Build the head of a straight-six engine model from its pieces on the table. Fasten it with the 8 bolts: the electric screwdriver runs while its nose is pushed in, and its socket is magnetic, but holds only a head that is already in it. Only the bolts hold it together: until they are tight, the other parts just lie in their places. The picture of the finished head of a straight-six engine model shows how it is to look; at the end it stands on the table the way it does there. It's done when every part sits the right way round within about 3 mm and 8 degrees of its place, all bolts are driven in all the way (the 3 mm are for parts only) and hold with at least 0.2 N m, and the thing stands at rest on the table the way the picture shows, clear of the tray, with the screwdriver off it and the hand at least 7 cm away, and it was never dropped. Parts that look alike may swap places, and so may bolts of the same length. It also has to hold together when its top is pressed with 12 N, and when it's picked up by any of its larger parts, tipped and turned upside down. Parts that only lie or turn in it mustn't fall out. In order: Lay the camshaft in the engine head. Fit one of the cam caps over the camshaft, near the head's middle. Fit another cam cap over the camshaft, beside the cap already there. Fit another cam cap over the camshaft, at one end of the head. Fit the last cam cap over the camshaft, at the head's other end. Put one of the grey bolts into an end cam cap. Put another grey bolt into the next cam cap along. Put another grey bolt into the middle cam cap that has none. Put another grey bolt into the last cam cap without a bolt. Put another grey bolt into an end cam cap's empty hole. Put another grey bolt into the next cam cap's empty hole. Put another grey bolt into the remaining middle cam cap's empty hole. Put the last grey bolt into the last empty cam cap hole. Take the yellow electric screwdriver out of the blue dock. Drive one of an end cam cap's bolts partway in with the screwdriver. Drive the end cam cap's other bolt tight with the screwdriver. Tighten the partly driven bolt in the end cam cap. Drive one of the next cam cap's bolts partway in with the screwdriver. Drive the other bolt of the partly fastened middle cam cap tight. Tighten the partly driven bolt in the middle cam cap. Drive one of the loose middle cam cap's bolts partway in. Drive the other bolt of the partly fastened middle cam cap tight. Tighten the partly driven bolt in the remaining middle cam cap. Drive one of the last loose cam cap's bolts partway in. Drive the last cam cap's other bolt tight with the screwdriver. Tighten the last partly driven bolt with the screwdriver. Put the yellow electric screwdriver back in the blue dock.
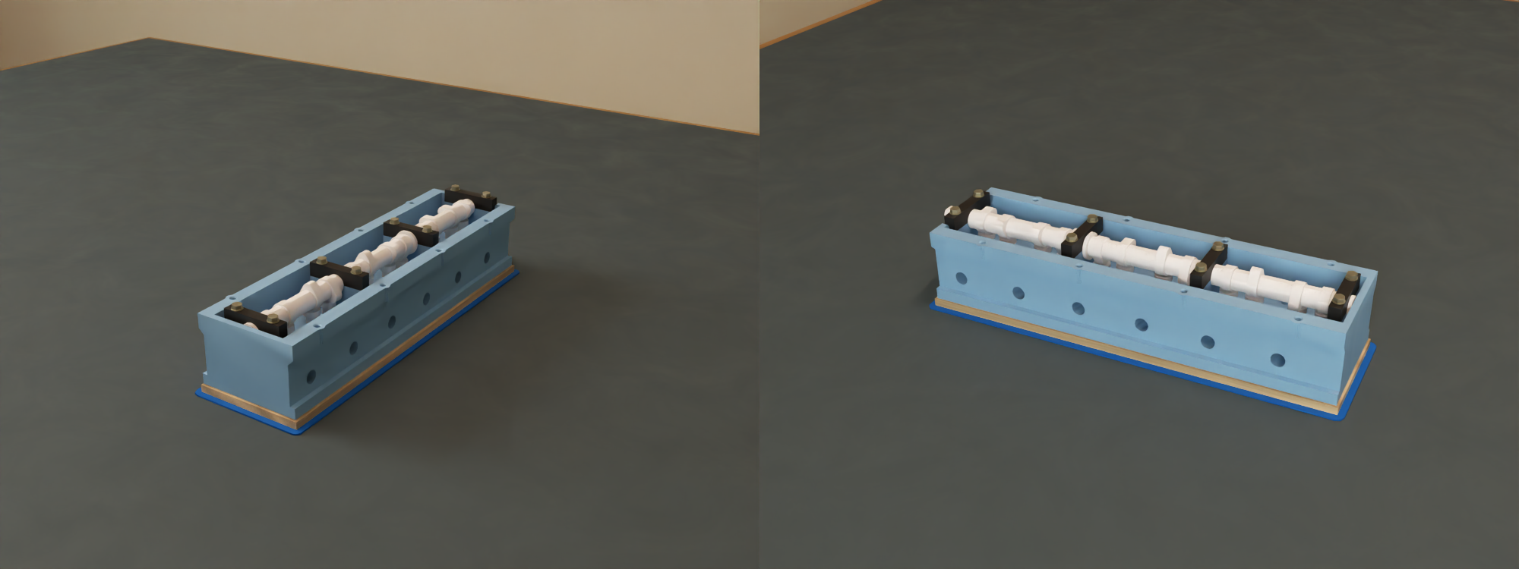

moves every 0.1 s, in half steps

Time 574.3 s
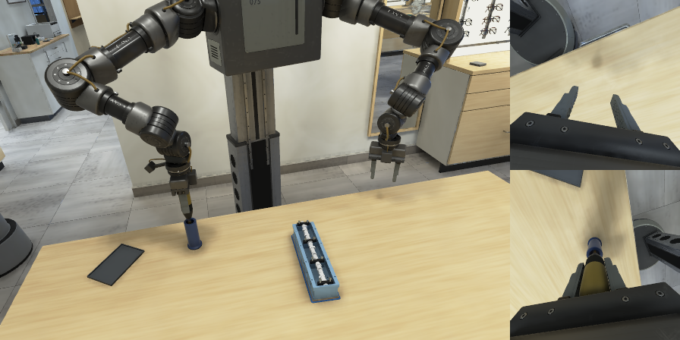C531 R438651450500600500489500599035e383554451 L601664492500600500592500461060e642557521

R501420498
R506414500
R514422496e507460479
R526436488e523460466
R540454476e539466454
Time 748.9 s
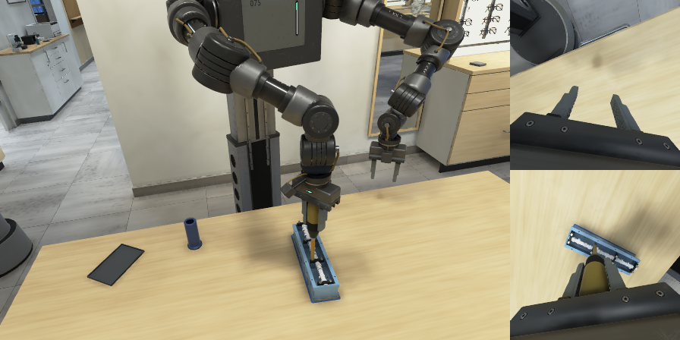C531 R528645413499600500428499570035e479542426 L602664492500600500592500461060e642558521

R499502502
hold
hold
hold
R500498500500498500500
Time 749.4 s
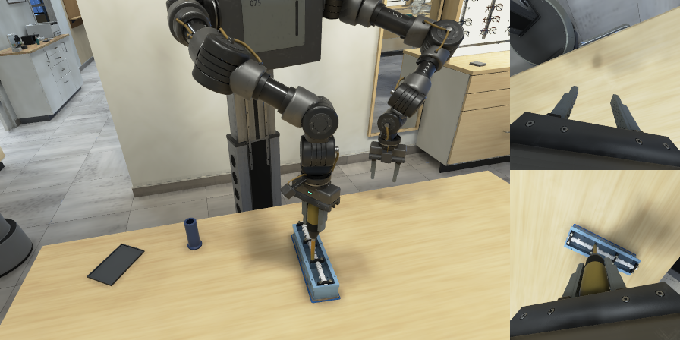C531 R528645413499600500428499570035e478543426 L602664492500600500592500461060e642558521

hold
R500498500500500500500
hold
hold
hold
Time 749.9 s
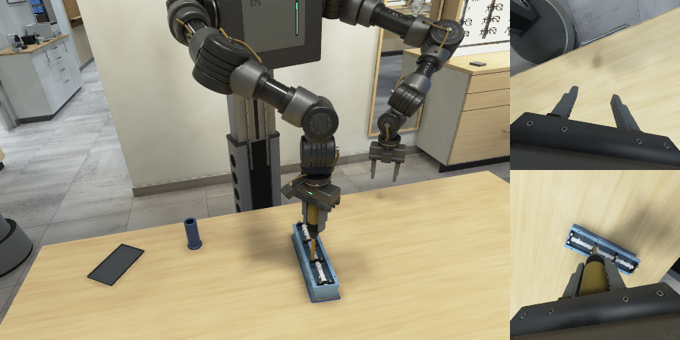C531 R528645413499600501428499570035e479543426 L602664493500600500592500461060e642558521

hold
hold
hold
hold
hold
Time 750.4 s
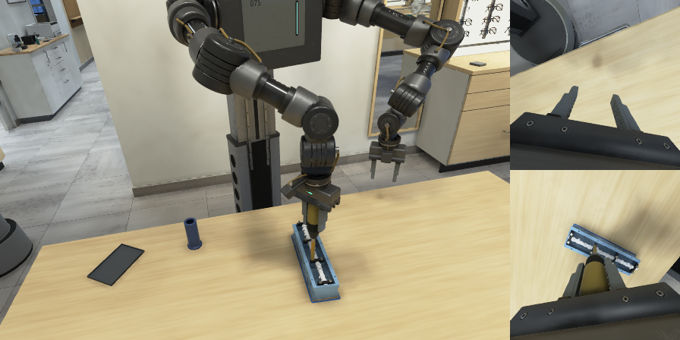C531 R528645413499600501428499570035e479543426 L602664492500600500592500461060e642558521

hold
hold
hold
R499500502
R499502502
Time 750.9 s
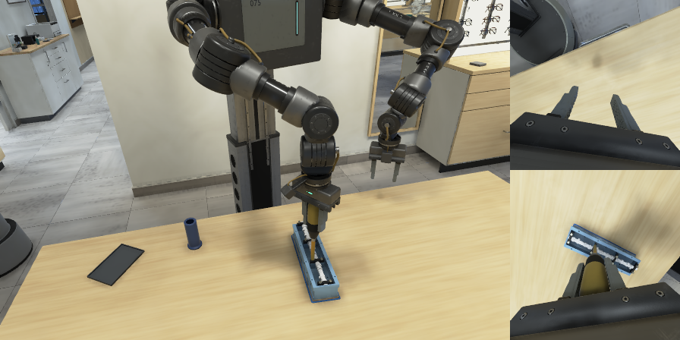C531 R528645413499600500428499570035e479543426 L602664492500600500592500461060e642558521

R499504502
R497506501
hold
R499506502
R499506502500500500500
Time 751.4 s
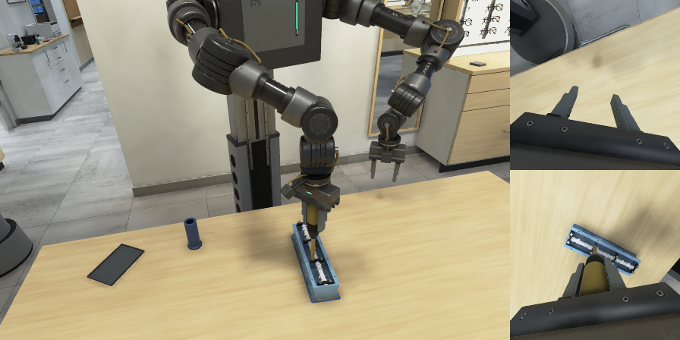C531 R528646413499600500428500570035e478543426 L602664493500600500592500461060e642558521

hold
hold
R500506500
hold
hold
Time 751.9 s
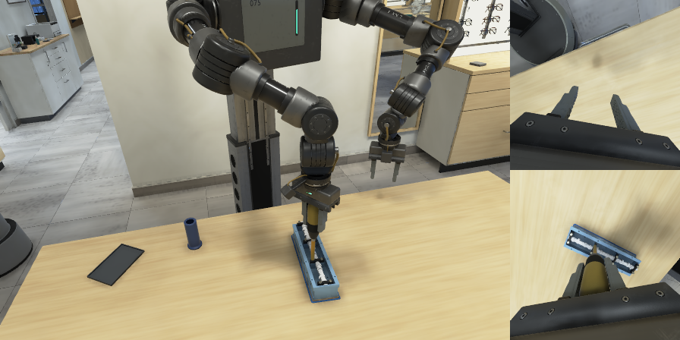C531 R528646413499600500428500570035e479543426 L602664493500600500592500461060e642558521

hold
hold
hold
R500506500
hold
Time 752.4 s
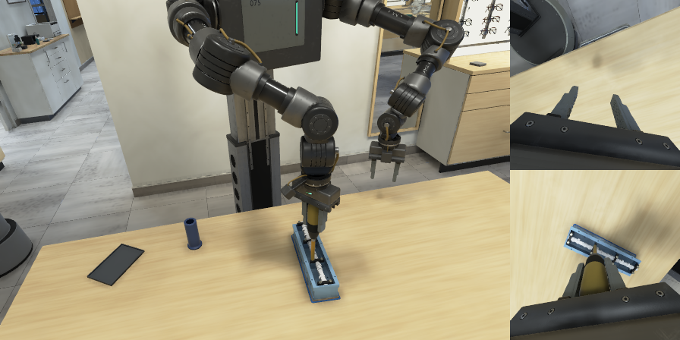C531 R528646413499600500428500570035e479543426 L602664493500600500592500461060e642558521

hold
hold
hold
R500506500
hold
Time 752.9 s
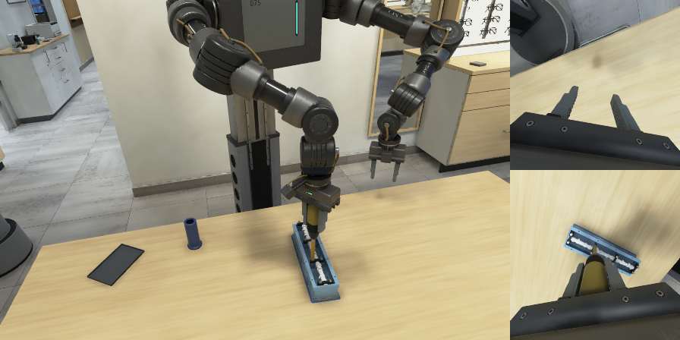C531 R528646413499600500428499570035e479543426 L602664493500600500592500461060e642558521

R498508499
hold
hold
hold
hold
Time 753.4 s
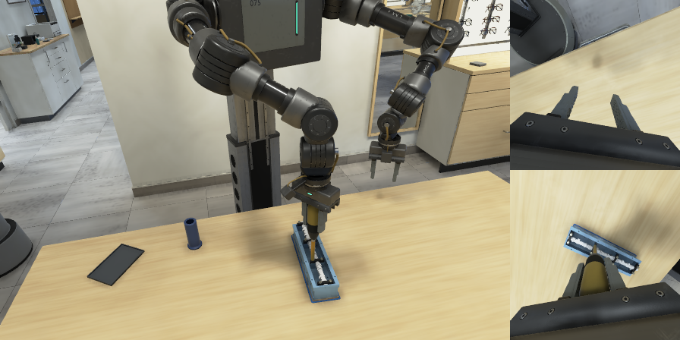C531 R528646413499600500428500570035e479544426 L602664493500600500592500461060e642558521

hold
R500508500
R499508502
hold
hold
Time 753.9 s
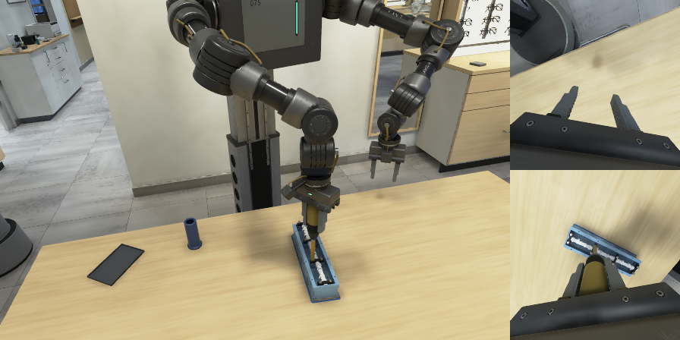C531 R528646413499600500428500570035e479544426 L602664493500600500592500461060e642558521

hold
hold
hold
hold
hold
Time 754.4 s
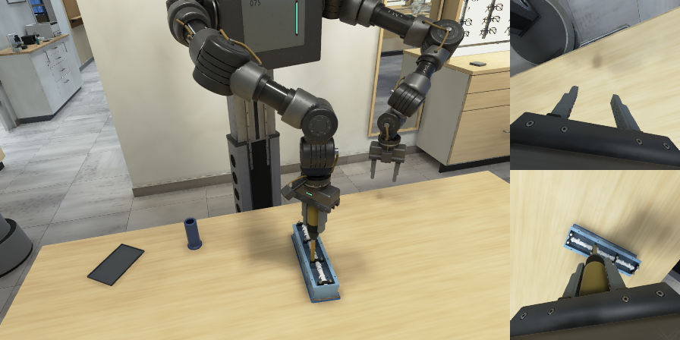C531 R528646413499600500428500570035e479544426 L602664493500600500592500461060e642558521

R500506500
R500508500
hold
hold
hold
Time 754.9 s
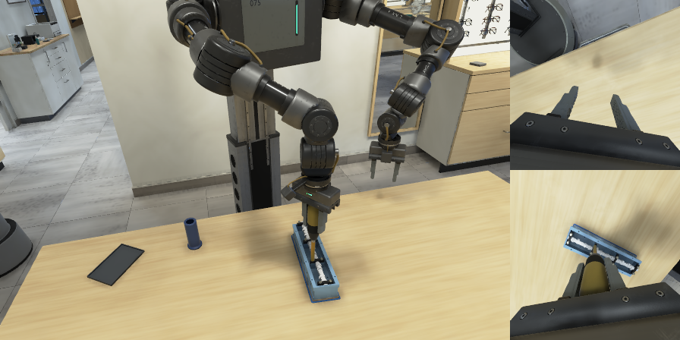C531 R528647413499600500428500570035e479544426 L602664493500600500592500461060e642558521

R498506499
hold
hold
hold
R500504500
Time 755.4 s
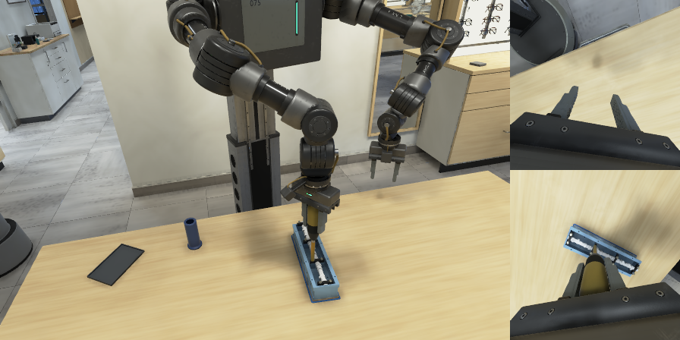C531 R528647413499600500428500569035e479544426 L602664493500600500592500461060e642558521

R500502500
R500500500
R499500502
hold
hold
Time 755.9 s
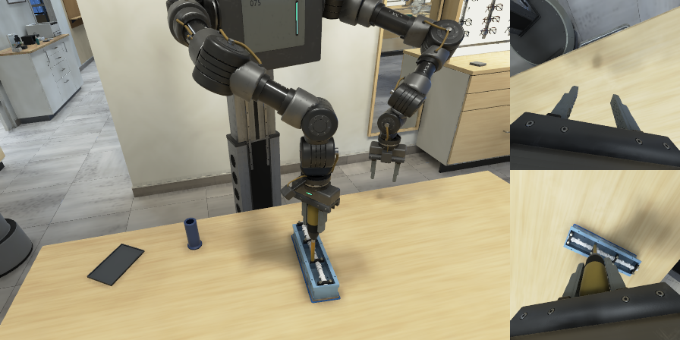C531 R528646413499600500428500569035e478544426 L602664493500600500592500461060e642558521

hold
hold
hold
hold
hold
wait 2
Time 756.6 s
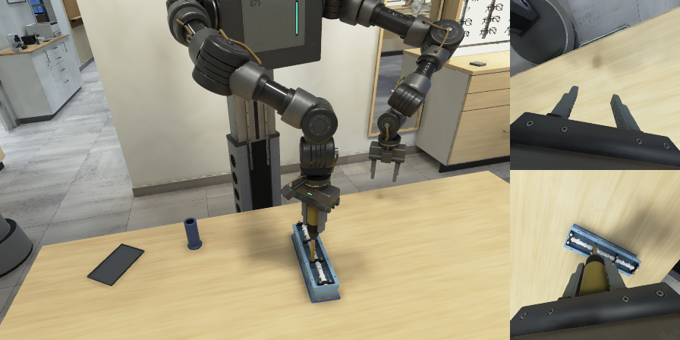C531 R528646413500600500428500570035e478544426 L602664493500600500592500461060e642558521

hold
hold
hold
hold
hold
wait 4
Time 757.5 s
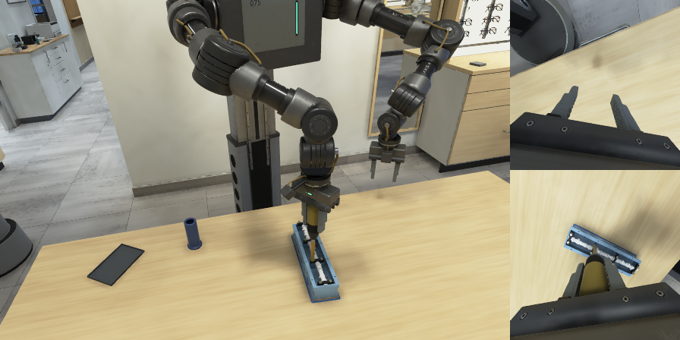C531 R528646413500600500428500570035e478544426 L602664493500600500592500461060e642558521

hold
hold
hold
hold
hold
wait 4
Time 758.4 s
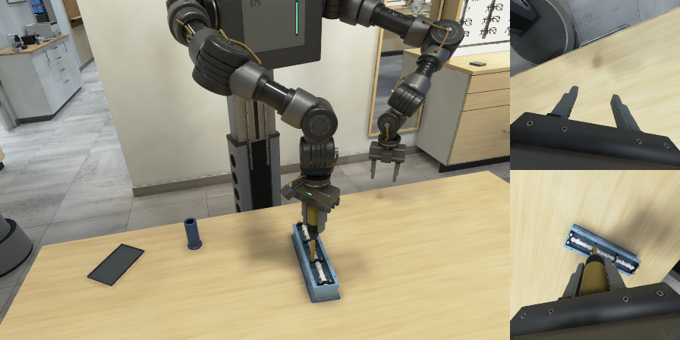C531 R528646413500600500428500570035e478544426 L602664493500600500592500461060e642558521

hold
hold
hold
hold
hold
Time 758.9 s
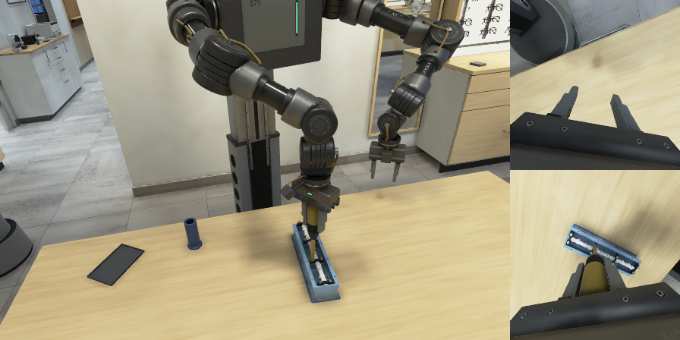C531 R528646413500600500428500570035e478544426 L602664493500600500592500461060e642558521

hold
hold
hold
hold
hold
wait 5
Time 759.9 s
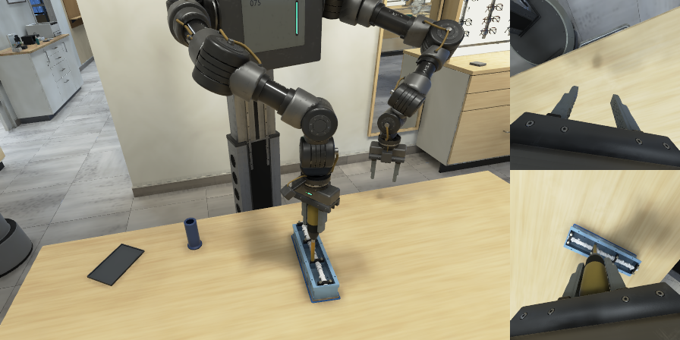C531 R528646413500600500428500570035e478544426 L602664493500600500592500461060e642558521

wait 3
R500500500
hold
R500498500
R500492500
R499488502
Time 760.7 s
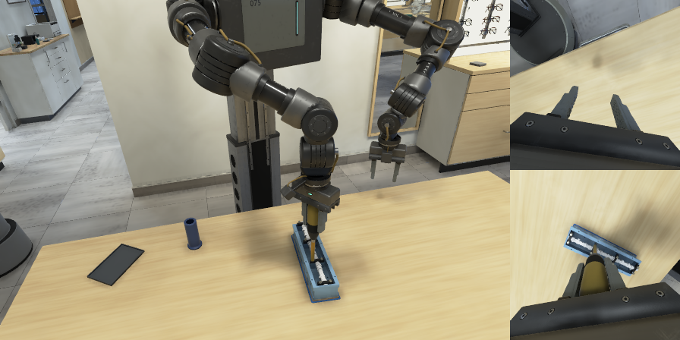C531 R528646413499600500428500570035e478543426 L602664492500600500592500461060e642558521

R501480503500502500500
R500478506500506500500e499482497
R501478515500516500500
R501482526500526500500
R499490538500536500500
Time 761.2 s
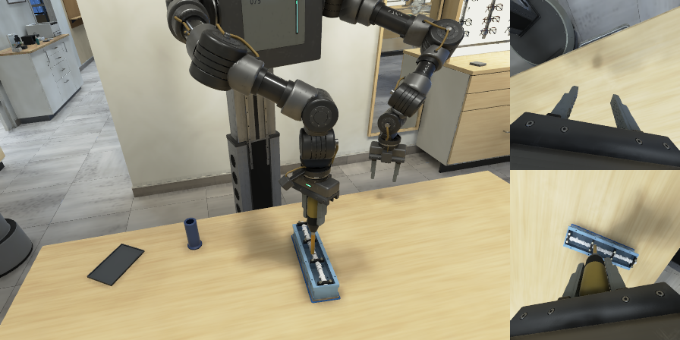C531 R528642416500600500436500577035e477541425 L602664493500600500592500461060e642557521

R497492544500546500500
R499494551500552500500
R500496553500552500500
R500498549502546501500e496512501
R499498538502540501500
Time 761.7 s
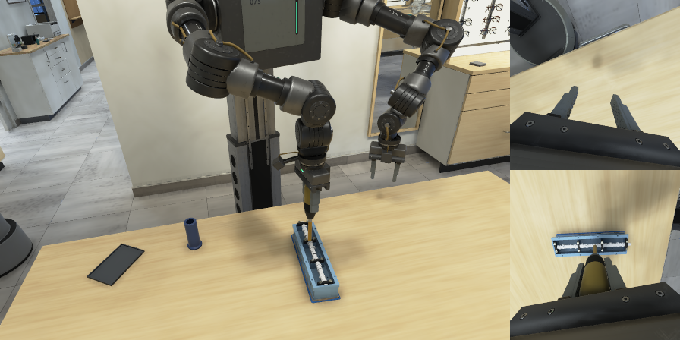C531 R528641428500600499471500596035e474544425 L602664492500600500592500461060e642557521

R499498527500528500500
R500498519500518500500
hold
hold
hold
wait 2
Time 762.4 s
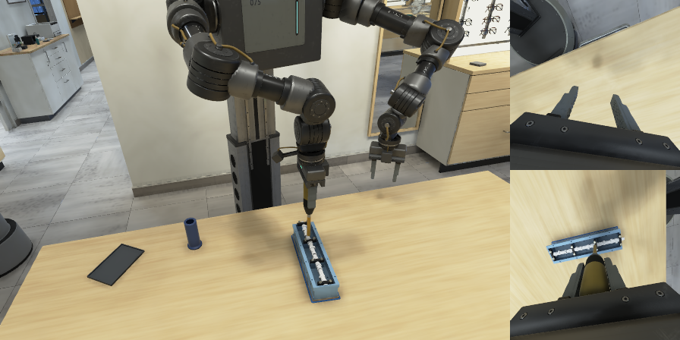C531 R528641433499600500489500599035e474546425 L602664492500600500592500461060e642558521

hold
hold
hold
hold
R500498500500502500500
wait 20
R497500501
R495502502
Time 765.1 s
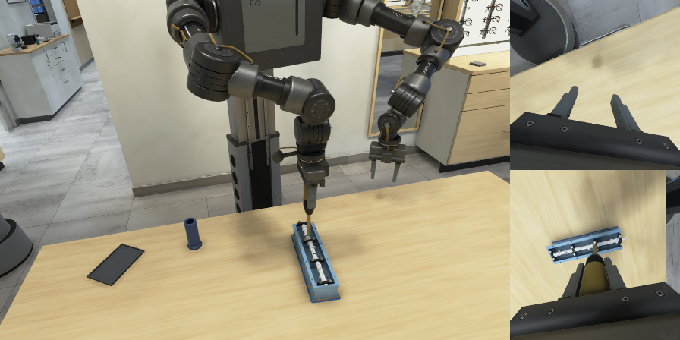C531 R528641433499600500490500599035e474546425 L602664492500600500592500461060e642558521

R495504502
R494504500
R494506500
R494506500
R496506501
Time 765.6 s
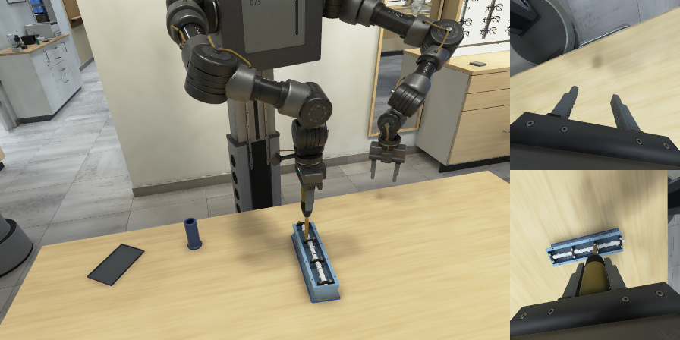C531 R526643433499600500490500599035e473547425 L602664492500600500592500461060e642558521

R497506501
R499506502
R499504502
hold
R498502499
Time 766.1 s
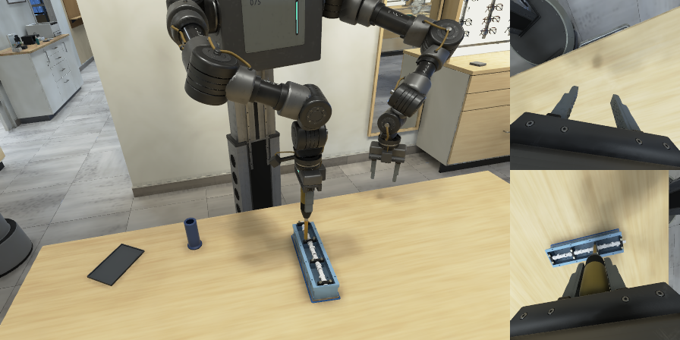C531 R526644433499600500490500599035e473548425 L602664493500600500592500461060e642557521

R498502499500514500500
R498502499500530500500
R500500500500538500500
R500500500501540498500
R500498500501542498500
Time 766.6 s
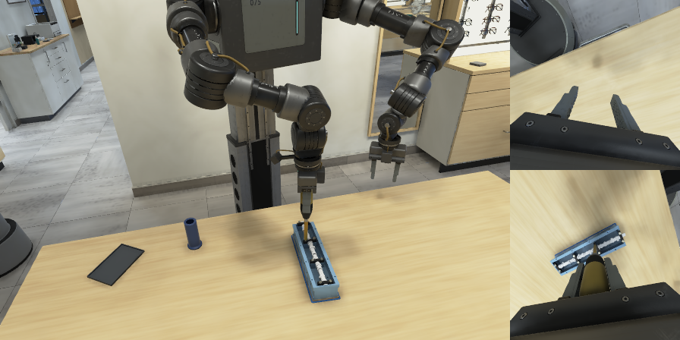C531 R526645433500600500518500598035e472550426 L602664492500600500592500461060e642558521

R500498500500542500500e498504499
R500498500500540500500
R500496500498538499500e500496500
R500496500498524499500
R500498500
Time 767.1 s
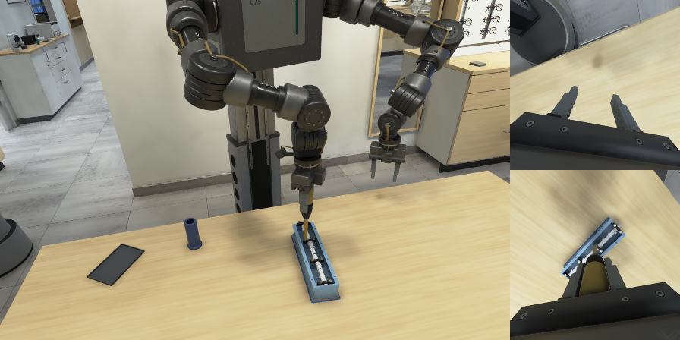C531 R526644433500600500546500589035e471551426 L602664492500600500592500461060e642557521

R500500500500486500500e508486496
R500498500498470499500
R499498502498460499500
R499498502498460499500
R499498502500460500500
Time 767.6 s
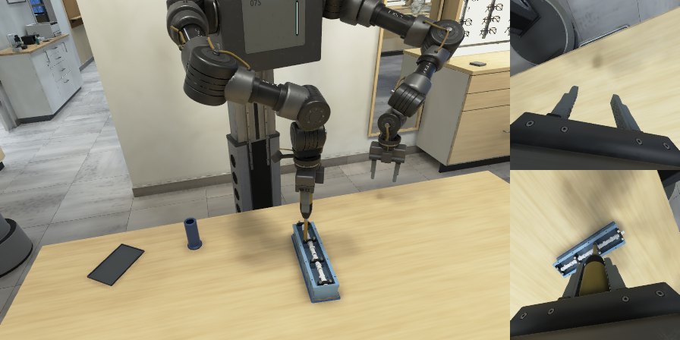C531 R526645433500600500523500597035e472548425 L602664492500600500592500461060e642558521

R499500502500460500500e511486500
R501500503500460500500
R501500503500462500500e504500501
R501500503500474500500
hold
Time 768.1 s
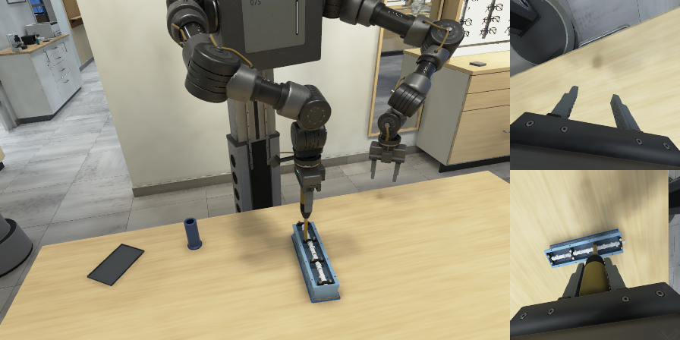C531 R526645433499600500490500600035e473547425 L602664493500600500592500461060e642557521

R500498500
hold
hold
hold
hold
